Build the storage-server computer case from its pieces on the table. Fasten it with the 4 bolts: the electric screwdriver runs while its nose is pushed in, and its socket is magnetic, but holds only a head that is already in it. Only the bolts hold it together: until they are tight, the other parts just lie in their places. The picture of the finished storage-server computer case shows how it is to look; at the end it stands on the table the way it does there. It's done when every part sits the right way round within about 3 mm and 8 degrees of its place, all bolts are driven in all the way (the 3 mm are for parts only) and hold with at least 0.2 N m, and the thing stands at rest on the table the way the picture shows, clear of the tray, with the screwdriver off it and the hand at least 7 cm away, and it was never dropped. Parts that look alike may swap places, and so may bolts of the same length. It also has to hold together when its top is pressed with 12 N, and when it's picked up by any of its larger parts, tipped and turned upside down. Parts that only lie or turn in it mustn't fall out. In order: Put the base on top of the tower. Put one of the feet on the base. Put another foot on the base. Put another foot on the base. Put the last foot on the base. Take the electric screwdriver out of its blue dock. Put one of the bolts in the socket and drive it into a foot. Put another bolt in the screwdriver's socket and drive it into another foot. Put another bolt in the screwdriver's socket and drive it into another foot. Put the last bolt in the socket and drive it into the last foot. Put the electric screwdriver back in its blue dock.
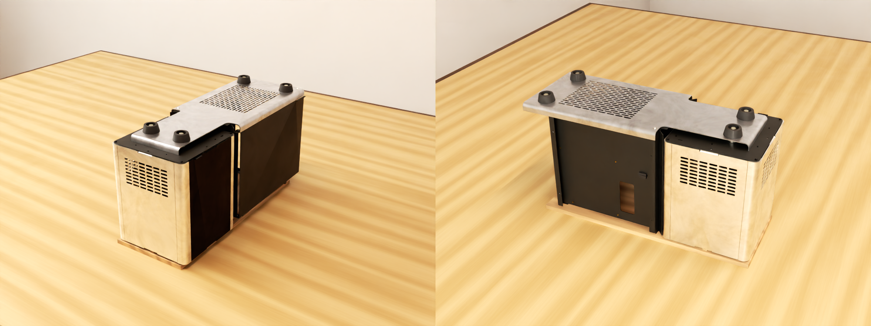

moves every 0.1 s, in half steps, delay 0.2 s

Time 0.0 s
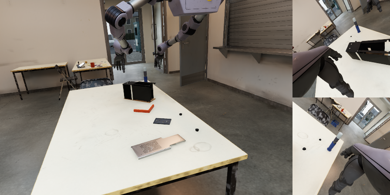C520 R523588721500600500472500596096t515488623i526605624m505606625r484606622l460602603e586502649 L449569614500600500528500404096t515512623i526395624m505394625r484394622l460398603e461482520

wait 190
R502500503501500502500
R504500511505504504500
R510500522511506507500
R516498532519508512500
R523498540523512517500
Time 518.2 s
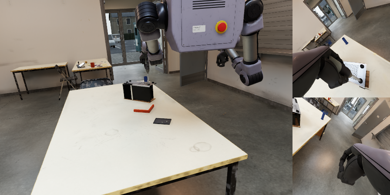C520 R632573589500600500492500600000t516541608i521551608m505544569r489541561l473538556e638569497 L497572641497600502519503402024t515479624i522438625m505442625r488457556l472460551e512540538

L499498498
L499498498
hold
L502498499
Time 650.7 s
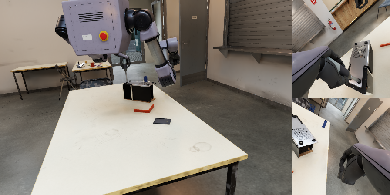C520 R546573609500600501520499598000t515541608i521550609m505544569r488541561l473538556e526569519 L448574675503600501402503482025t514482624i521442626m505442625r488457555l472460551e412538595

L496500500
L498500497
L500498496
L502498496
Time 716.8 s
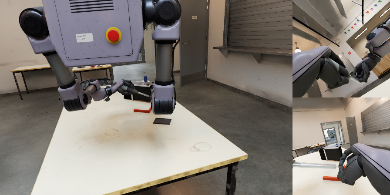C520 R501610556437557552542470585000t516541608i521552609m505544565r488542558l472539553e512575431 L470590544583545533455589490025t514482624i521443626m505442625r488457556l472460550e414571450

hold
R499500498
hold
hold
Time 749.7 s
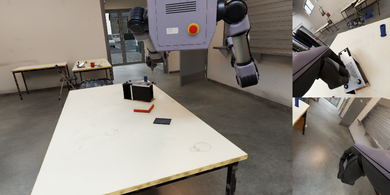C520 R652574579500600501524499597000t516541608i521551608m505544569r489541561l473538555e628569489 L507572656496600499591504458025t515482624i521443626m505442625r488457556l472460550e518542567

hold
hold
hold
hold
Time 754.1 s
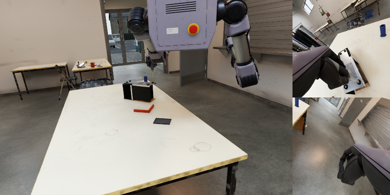C520 R652574579500600501524499597000t516541608i521551608m505544569r489541561l473538555e628569489 L506572657497600499591503458025t514482624i521443626m505442625r488457556l472460550e518542568

hold
L501500502
L501500502499500498500
L501500502
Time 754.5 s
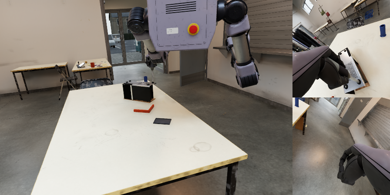C520 R652574579500600501524499597000t516541608i521551608m505544569r489541561l473538555e628569489 L506572657497600500591503458025t514482624i521443626m505442625r488457556l472460550e517543567

L499500503
L500498504502500499500
L499498503
L498500501
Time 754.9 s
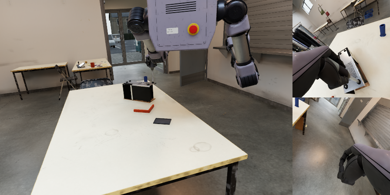C520 R652574579500600501524499597000t516541608i521551608m505544569r489541561l473538555e628569489 L506572657498600499591502458025t514482624i521443626m505442625r488457556l472460550e517542568

hold
L497500499
hold
L498498497
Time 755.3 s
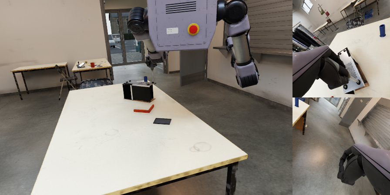C520 R652574579500600501524499597000t516541608i521551608m505544569r489541561l473538555e628569489 L506572657498600500591502458025t514482624i521443626m505442625r488457556l472460550e517542568

hold
L501500497
hold
L503500501
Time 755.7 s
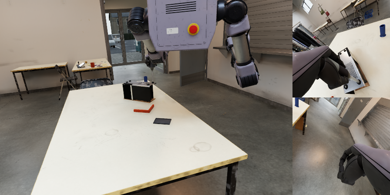C520 R652574579500600501524499597000t516541608i521551608m505544569r489541561l473538555e628569489 L506572657498600500591502458025t514482624i521443626m505442625r488457556l472460550e517543567

L503500501
L503500501t506455483
L504500502
L502500503
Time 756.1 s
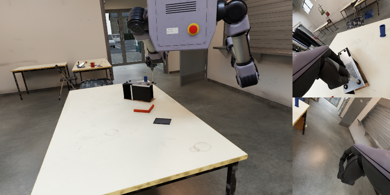C520 R652574579500600501524499597000t516541608i521551608m505544569r489541561l473538555e628569489 L506572657498600500591502458025t514482624i521443626m505442625r488457556l472460550e517543567

hold
L499500503
L498500501
L498498501
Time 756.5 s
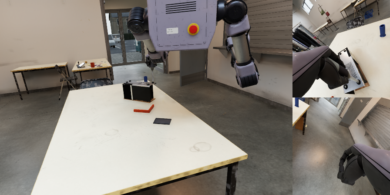C520 R652574579500600501524499597000t516541608i521551608m505544569r489541561l473538555e628569489 L506572657498600500591502458025t514482624i521443626m505442625r488457556l472460550e517542568

L497498499
hold
L500498500
hold
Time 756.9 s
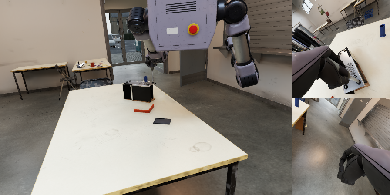C520 R652574579500600501524499597000t516541608i521551608m505544569r489541561l473538555e628569489 L506572657498600500591502458025t514482624i521443626m505442625r488457556l472460550e517542568

L502500499
hold
hold
hold
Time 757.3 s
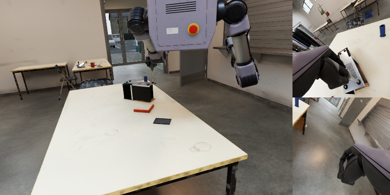C520 R652574579500600501524499597000t516541608i521551608m505544569r489541561l473538555e628569489 L506572657498600500591502458025t514482624i521443626m505442625r488457556l472460550e517542567

hold
hold
hold
hold
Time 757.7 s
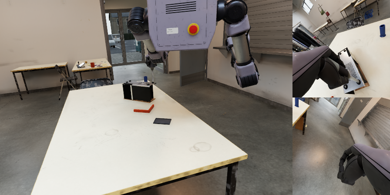C520 R652574579500600501524499597000t516541608i521551608m505544569r489541561l473538555e628569489 L506572657498600500591502458025t514482624i521443626m505442625r488457556l472460550e517543567

hold
hold
hold
hold
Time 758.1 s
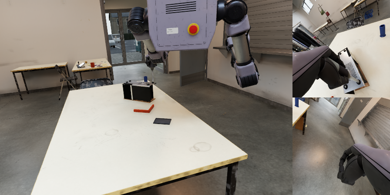C520 R652574579500600501524499597000t516541608i521551608m505544569r489541561l473538555e628569489 L506572657498600500591502458025t514482624i521443626m505442625r488457556l472460550e517543567

L500502500
L500504500
L500506500
L500508500
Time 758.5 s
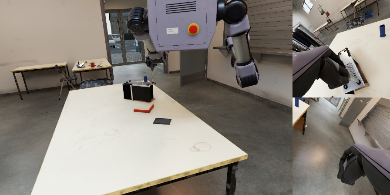C520 R652574579500600501524499597000t516541608i521551608m505544569r489541561l473538555e628569489 L506573657498600500591502458025t514482624i521443626m505442625r488457556l472460550e517543567

L500498500
hold
hold
hold
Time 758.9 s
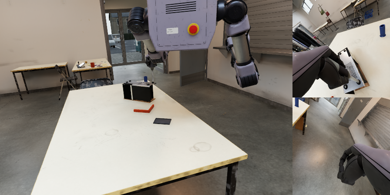C520 R652574579500600501524499597000t516541608i521551608m505544569r489541561l473538555e628569489 L506572657498600500591502458025t514482624i521443626m505442625r488457556l472460550e517542568

hold
hold
hold
hold
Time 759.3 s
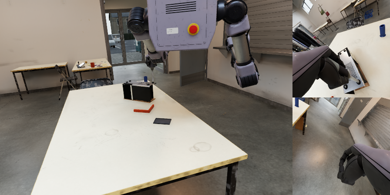C520 R652574579500600501524499597000t516541608i521551608m505544569r489541561l473538555e628569489 L506572657498600500591502458025t514482624i521443626m505442625r488457556l472460550e517542568

hold
hold
hold
hold
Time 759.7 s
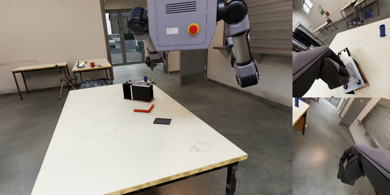C520 R652574579500600501524499597000t516541608i521551608m505544569r489541561l473538555e628569489 L506572657498600500591502458025t514482624i521443626m505442625r488457556l472460550e517542568

hold
hold
hold
hold
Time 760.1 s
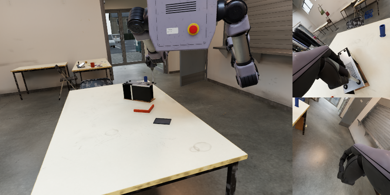C520 R652574579500600501524499597000t516541608i521551608m505544569r489541561l473538555e628569489 L506572657498600500591502458025t514482624i521443626m505442625r488457556l472460550e517542568

hold
hold
hold
hold
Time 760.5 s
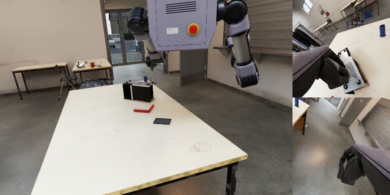C520 R652574579500600501524499597000t516541608i521551608m505544569r489541561l473538555e628569489 L506572657498600500591502458025t514482624i521443626m505442625r488457556l472460550e517542568

hold
hold
hold
hold
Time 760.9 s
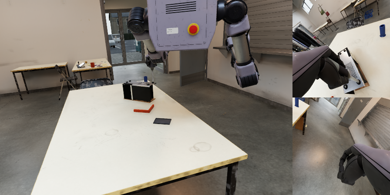C520 R652574579500600501524499597000t516541608i521551608m505544569r489541561l473538555e628569489 L506572657498600500591502458025t514482624i521443626m505442625r488457556l472460550e517542568

hold
hold
hold
hold
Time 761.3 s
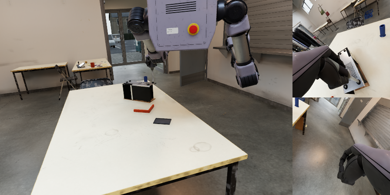C520 R652574579500600501524499597000t516541608i521551608m505544569r489541561l473538555e628569489 L506572657498600500591502458025t514482624i521443626m505442625r488457556l472460550e517542568

hold
hold
hold
hold
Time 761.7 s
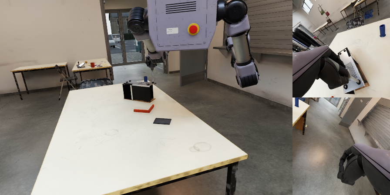C520 R652574579500600501524499597000t516541608i521551608m505544569r489541561l473538555e628569489 L506572657498600500591502458025t514482624i521443626m505442625r488457556l472460550e517542568

hold
hold
hold
hold
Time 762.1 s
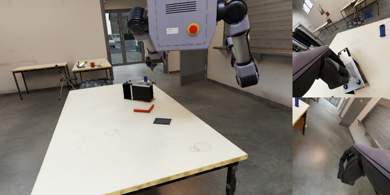C520 R652574579500600501524499597000t516541608i521551608m505544569r489541561l473538555e628569489 L506572657498600500591502458025t514482624i521443626m505442625r488457556l472460550e517542568

hold
hold
L498498497
hold
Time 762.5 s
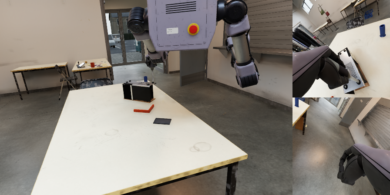C520 R652574579500600501524499597000t516541608i521551608m505544569r489541561l473538555e628569489 L506572657498600500591502458025t514482624i521443626m505442625r488457556l472460550e517542568

L499500498
L500502500
L501502502
hold
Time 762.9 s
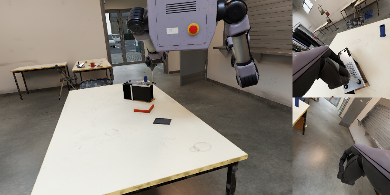C520 R652574579500600501524499597000t516541608i521551608m505544569r489541561l473538555e628569489 L506572657498600500591502458025t515482624i521443626m505442625r488457556l472460550e517543567

L501498502
L498496501
L498500501
L498502501
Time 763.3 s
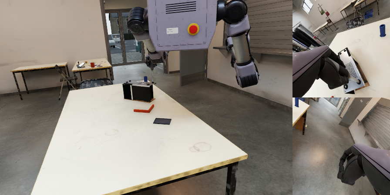C520 R652574579500600501524499597000t516541608i521551608m505544569r489541561l473538555e628569489 L506572657498600500591502458025t515482624i521443626m505442625r488457556l472460550e517543567

L497500499
hold
L499496498
L499496498
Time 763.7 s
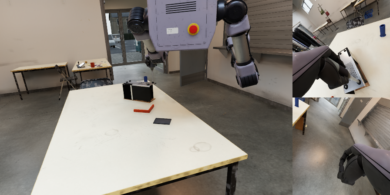C520 R652574579500600501524499597000t516541608i521551608m505544569r489541561l473538555e628569489 L506572657498600500591501458025t515482624i521443626m505442625r488457556l472460550e517543567

L501500497
L502504499
hold
L503502501
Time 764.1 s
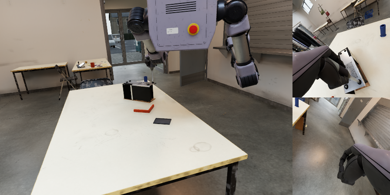C520 R652574579500600501524499597000t516541608i521551608m505544569r489541561l473538555e628569489 L505572656498600500591502458025t515482624i521443626m505442625r488457556l472460550e517543567

L504498500
L503498501
L502500503
L500502504
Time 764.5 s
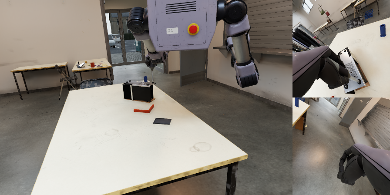C520 R652574579500600501524499597000t516541608i521551608m505544569r489541561l473538555e628569489 L506572656498600500591502458025t515482624i521443627m505442625r488457556l472460550e517543567

L499502503
L498498501
L498496501
L497496499
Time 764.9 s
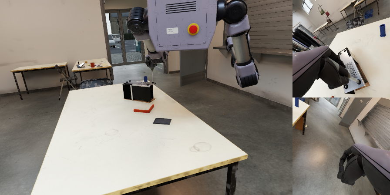C520 R652574579500600501524499597000t516541608i521551608m505544569r489541561l473538555e628569489 L506572657498600499591502458025t514482624i521443626m505442625r488457556l472460550e517542568

L497498499
L497502499
L499502498
hold
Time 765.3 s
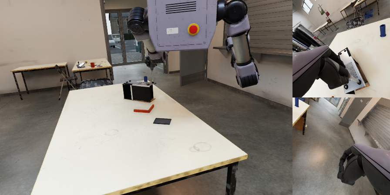C520 R652574579500600501524499597000t516541608i521551608m505544569r489541561l473538555e628569489 L505572657498600500591502458025t514482624i521443626m505442625r488457556l472460550e517543567

L502498499
hold
L503500501
L501502502
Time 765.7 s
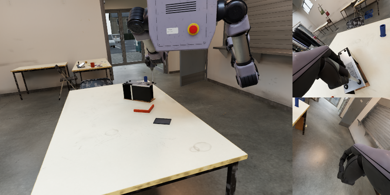C520 R652574579500600501524499597000t516541608i521551608m505544569r489541561l473538555e628569489 L506572656498600500591502458025t515482624i521443626m505442625r488457556l472460550e517543567

L501500502
hold
hold
hold
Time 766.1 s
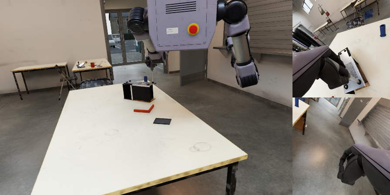C520 R652574579500600501524499597000t516541608i521551608m505544569r489541561l473538555e628569489 L506572657498600500591502458025t514482624i521443626m505442625r488457556l472460550e517543567

hold
hold
hold
hold
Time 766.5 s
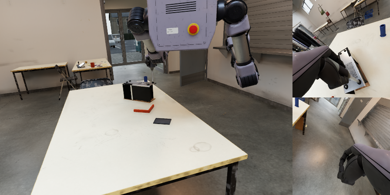C520 R652574579500600501524499597000t516541608i521551608m505544569r489541561l473538555e628569489 L506572657498600500591502458025t514482624i521443626m505442625r488457556l472460550e517543567

hold
hold
L500500500
hold
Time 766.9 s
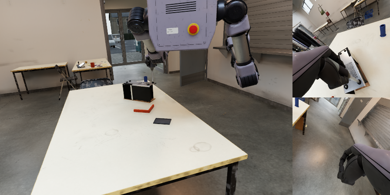C520 R652574579500600501524499597000t516541608i521551608m505544569r489541561l473538555e628569489 L506572657498600500591502458025t514482624i521443626m505442625r488457556l472460550e517543567

L498502501
L498504501
L498506501
L500498500
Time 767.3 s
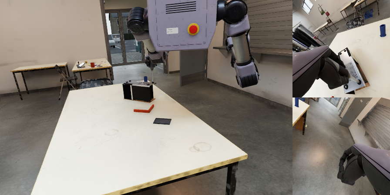C520 R652574579500600501524499597000t516541608i521551608m505544569r489541561l473538555e628569489 L506572657498600500591502458025t514482624i521443626m505442625r488457556l472460550e517543567

hold
hold
hold
hold
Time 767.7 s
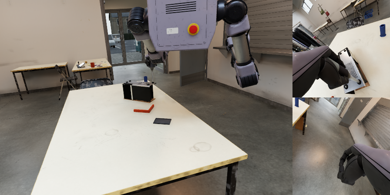C520 R652574579500600501524499597000t516541608i521551608m505544569r489541561l473538555e628569489 L506572657498600500591502458025t515482624i521443626m505442625r488457556l472460550e517543567

hold
hold
hold
hold
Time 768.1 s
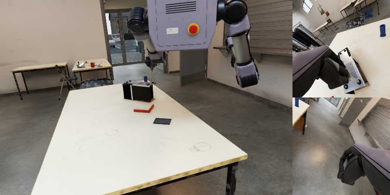C520 R652574579500600501524499597000t516541608i521551608m505544569r489541561l473538555e628569489 L506572657498600500591502458025t515482624i521443626m505442625r488457556l472460550e517543567

hold
hold
hold
hold
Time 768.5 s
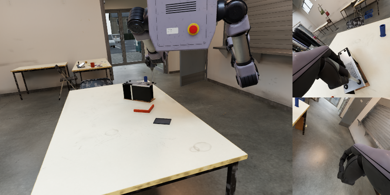C520 R652574579500600501524499597000t516541608i521551608m505544569r489541561l473538555e628569489 L506572657498600500591502458025t515482624i521443626m505442625r488457556l472460550e517543567

hold
hold
hold
hold
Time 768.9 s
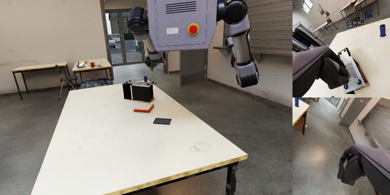C520 R652574579500600501524499597000t516541608i521551608m505544569r489541561l473538555e628569489 L506572657498600500591502458025t515482624i521443626m505442625r488457556l472460550e517543567

hold
hold
hold
hold
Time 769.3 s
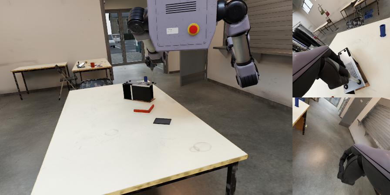C520 R652574579500600501524499597000t516541608i521551608m505544569r489541561l473538555e628569489 L506572657498600500591502458025t515482624i521443626m505442625r488457556l472460550e517543567

hold
hold
hold
hold
